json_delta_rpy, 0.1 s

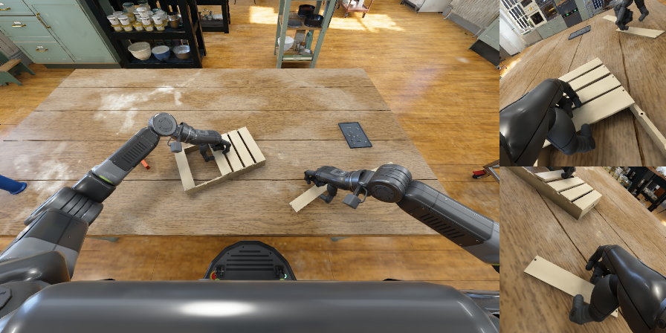R 341 -225 781, -8 16 -98, 83 56 2, 30, tips 16 16 107, 16 78 107, 6 44 74, -10 41 66, -21 39 60. L 476 116 795, -15 -24 -96, -42 89 -16, 20, tips 17 -22 107, 17 -70 108, 6 -45 63, -10 -43 56, -22 -42 51. Base. Head 0 53. Camera 105 -1 1320, 53 0 -85, 0 -100 0

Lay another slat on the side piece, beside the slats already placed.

{"left": {"thumb": {"thumb_x": 0.0, "thumb_y": 2.0, "thumb_z": 0.0}, "index": {"index_x": 0.0, "index_y": -2.0, "index_z": 0.0}}}
